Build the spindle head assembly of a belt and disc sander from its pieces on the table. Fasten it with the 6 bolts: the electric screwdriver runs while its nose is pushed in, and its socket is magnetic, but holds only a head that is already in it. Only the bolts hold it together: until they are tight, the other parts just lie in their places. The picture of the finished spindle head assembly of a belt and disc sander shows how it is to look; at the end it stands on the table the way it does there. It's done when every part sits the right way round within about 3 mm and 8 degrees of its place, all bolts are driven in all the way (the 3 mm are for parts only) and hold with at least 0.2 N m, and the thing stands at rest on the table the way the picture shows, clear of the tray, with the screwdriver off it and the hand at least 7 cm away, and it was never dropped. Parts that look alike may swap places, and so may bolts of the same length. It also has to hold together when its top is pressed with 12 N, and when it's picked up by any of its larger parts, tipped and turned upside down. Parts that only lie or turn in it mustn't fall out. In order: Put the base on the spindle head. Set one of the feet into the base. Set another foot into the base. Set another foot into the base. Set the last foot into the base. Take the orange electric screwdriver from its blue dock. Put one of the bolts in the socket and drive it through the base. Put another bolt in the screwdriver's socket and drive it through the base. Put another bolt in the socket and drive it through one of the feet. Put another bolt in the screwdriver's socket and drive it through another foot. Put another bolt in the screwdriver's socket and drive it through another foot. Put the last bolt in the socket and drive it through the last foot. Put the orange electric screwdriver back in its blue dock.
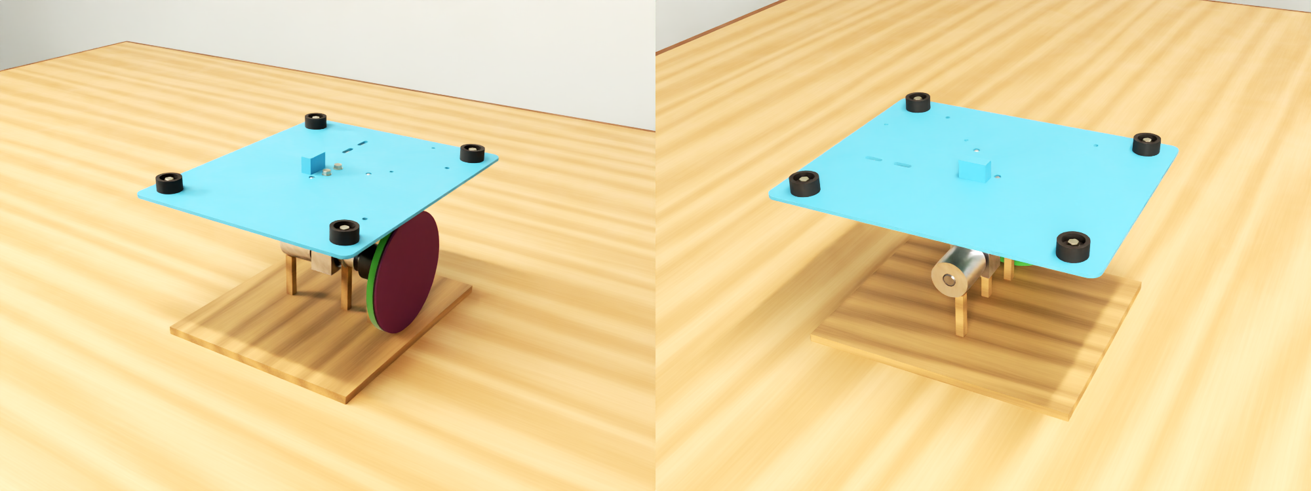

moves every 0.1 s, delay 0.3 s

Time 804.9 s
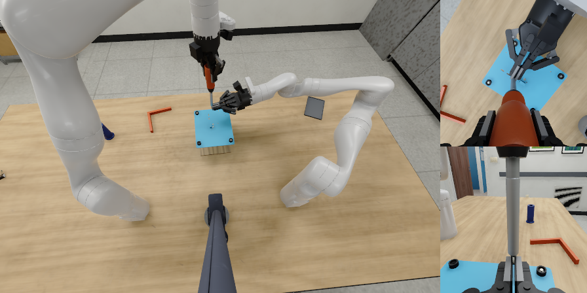C562 R495657381404516478477499597002e646632375 L491615380502600501565500424037e435540323

L499498500500482499500
L499498500500482499500
L500498500500482500500
L501499500500482501500
L500499500500482500500
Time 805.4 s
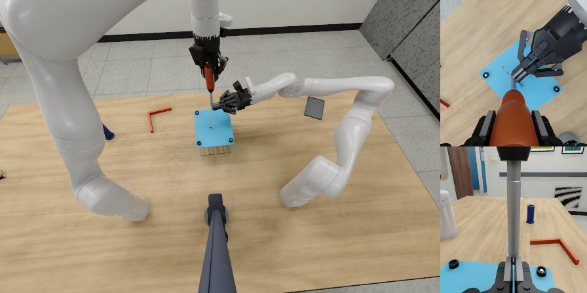C562 R495657381404516478477499597002e646632375 L491615380502600501586499448037e436540322

L498498500500482499500
L498498501499482499500
L499498501499482500500
L501499500500482501500
L501499500500482501500
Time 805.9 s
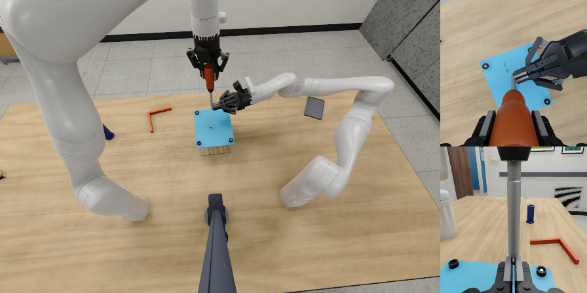C562 R494657381404516478477499597002e646632375 L490615380502600502598498479037e437539321

L499498500500482500500
L498498500500482499500
L499498499500483500500
L501498499500483501500
L499499500500482500500
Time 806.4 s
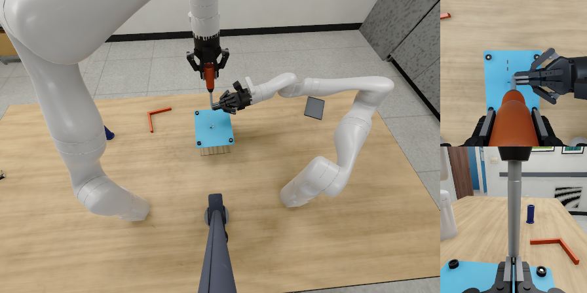C562 R494657381404516478477499597002e646632375 L490615380502600502599498513037e439540320

L499499500500491500500
L499499500500505500500
L501499500500515501500
L500499501500518500500
L500499501500519500500
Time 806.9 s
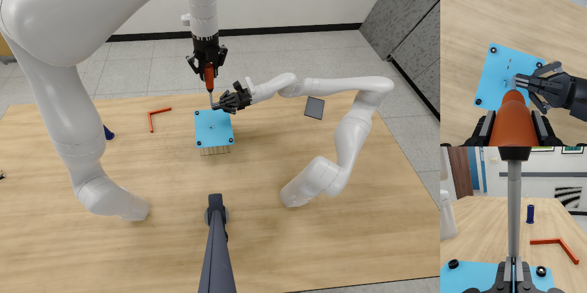C562 R494657381404516478477499597002e646632375 L490615380502600502592497540037e439539318

L500499501500518500500
L501499500500518501500
L500499499501518500500
L500499499501518500500
L500499501500518500500
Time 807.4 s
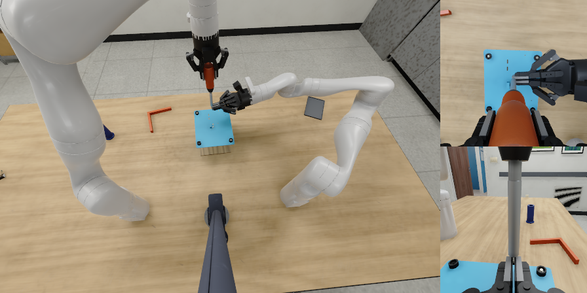C562 R495657381404516478477499597002e646632375 L490615380502600502599498510037e438540320

L501499500500518501500
L500499499501518500500
L500499499501518500500
L500499500500518500500
L500499500500518500500
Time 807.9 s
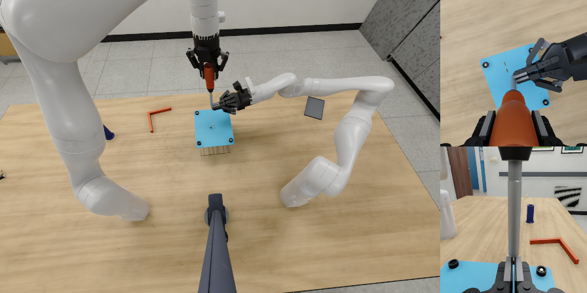C562 R494657381404516478477499597002e646631375 L490615380502600501597498477037e437540321

L502499500500518501500
L500499500500518500500
L500500500500518500500
L500499499501518500500
L502499500500517501500
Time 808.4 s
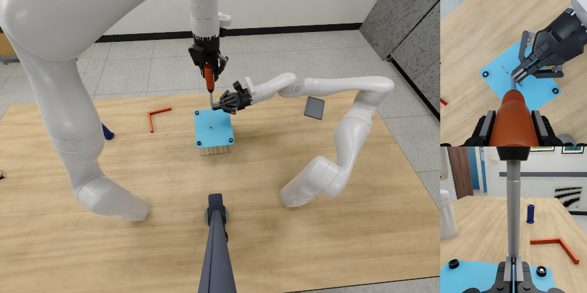C562 R495657381404516478477499597002e646632375 L491615380502600501584499446037e436540322

L500499500500506500500
L499500500500492499500
L499500500500483499500
L500500500500487500500
L501500500500494501500
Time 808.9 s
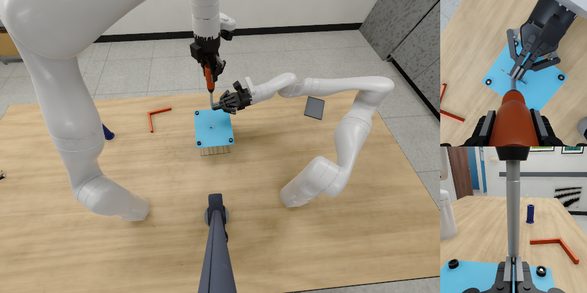C562 R495657381404516478477499597002e646632375 L491615381502600501567500426037e435540323

R500499500
L500500500500500500500
hold
hold
hold
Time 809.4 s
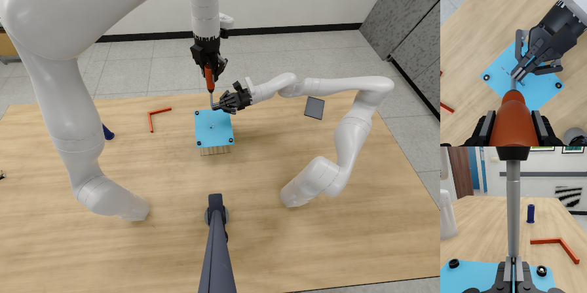C562 R495658381404516477477499597002e646632375 L491615380501600502578500438037e436540323

hold
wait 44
R500500500500500500514
R500500500500500500504
hold
hold
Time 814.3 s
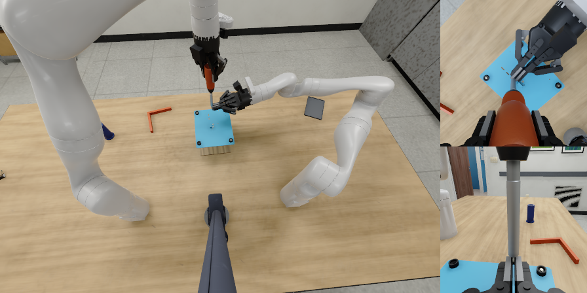C562 R495658381404516478477499597002e646631375 L491615380502600501578499438037e435540322

R502500501
R509500502
R519500505
R532501507
R544502508
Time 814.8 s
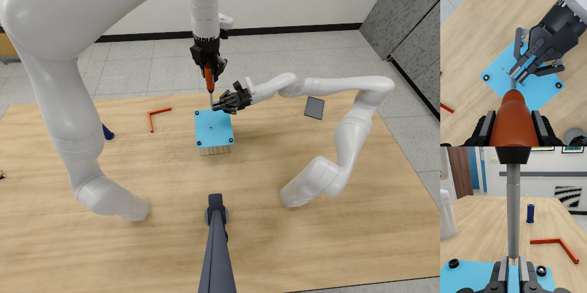C562 R495657381404516478477499597010e646631374 L491616380502600501578499438037e436540322

R552502510
R554501511 L500499499
R552501510 L497501492
R548502510 L493504482
R537501509 L488507470
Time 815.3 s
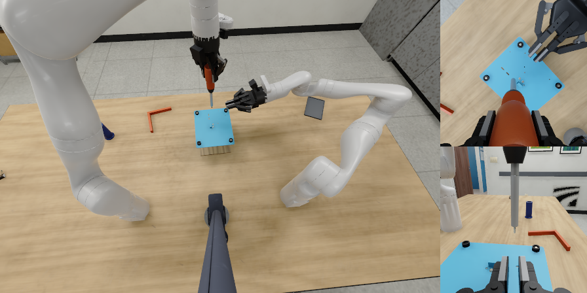C562 R513658384404516478478499597010e658632362 L491615380502600501578499438037e435540322

R524499507 L484510462
R511499504e502503497 L481515456
R504500502 L480518455
L480521456
L482521459
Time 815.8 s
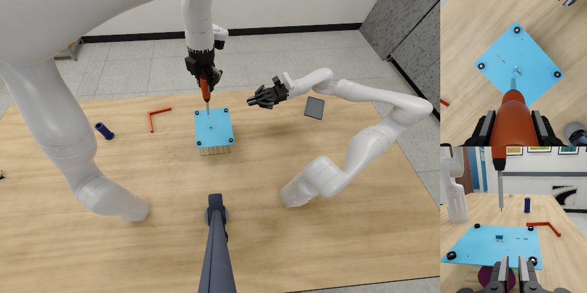C562 R535658389404516478478499597010e667632350 L486619369502600502578499438037e429535312

L489519472
L496515486
L499509496
hold
L500499501
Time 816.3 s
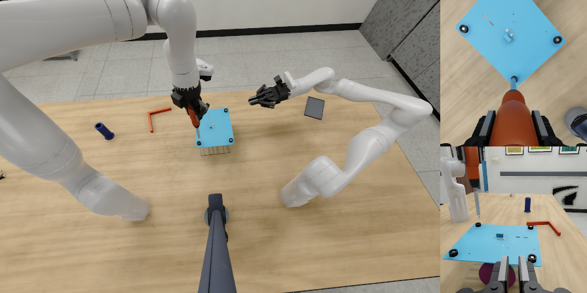C562 R536658389404516478477499597010e667633350 L477630348503600502578499438037e419530296

hold
hold
hold
hold
hold
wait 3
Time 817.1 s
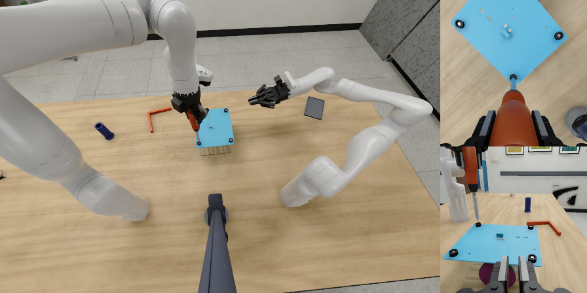C562 R536658389404516478477499597010e667633350 L477633347502600501578499438037e419530296

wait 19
L500502500
L499505500
L499506500
L499505500
L500503500
L500502500
hold
hold
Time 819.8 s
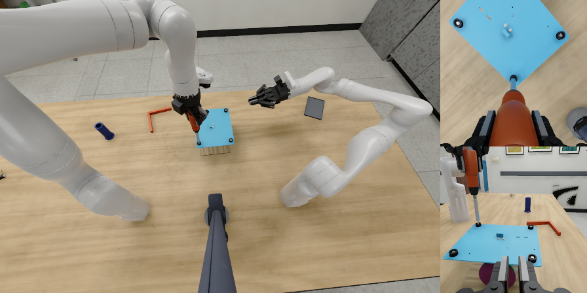C562 R536658389404516478477499597010e667633350 L476635347502600501578499438037e419530296

hold
hold
hold
hold
hold
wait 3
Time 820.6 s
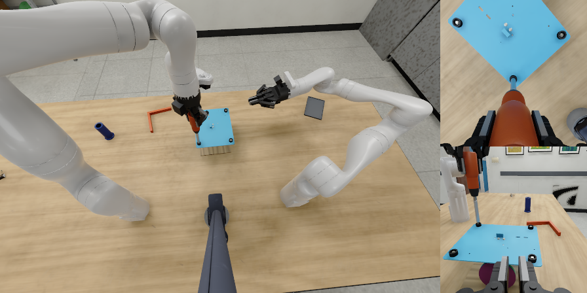C562 R536658389404516478477499597010e667633350 L476636347502600501578499438037e419530297

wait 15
L500499499
L501499498
L501500498
L501502499
L500504500
L500503500
L500501500
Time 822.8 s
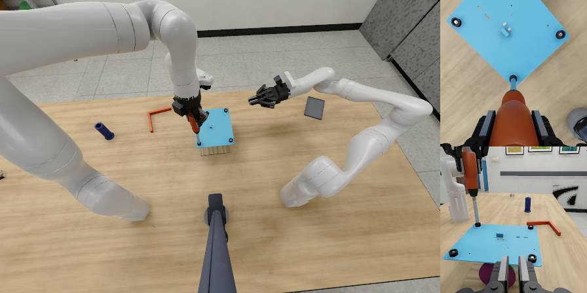C562 R536658389404516478477499597010e667633350 L477636347502600502578499438037e419530296

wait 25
L500500500
L500499500
L500499501
hold
L500500501
hold
L500501500
hold
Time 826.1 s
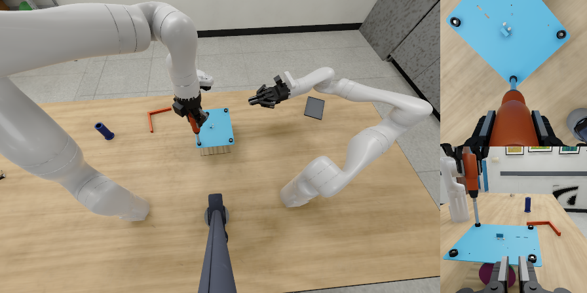C562 R536658389404516478477499597010e667633350 L477637347502600501578499438037e420530297

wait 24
L500503500
L500504500
L500504500
L500504500
L500505500
hold
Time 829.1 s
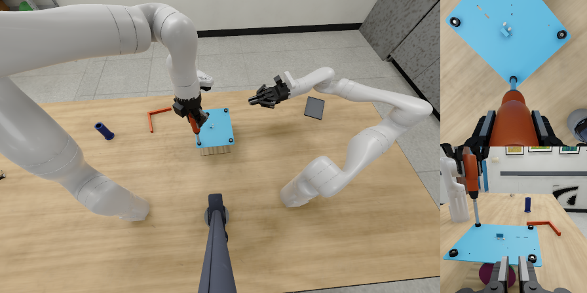C562 R536658389404516478477499597010e667633350 L477637347502600501578499438037e420531297

hold
L500504500
L500505500
hold
hold
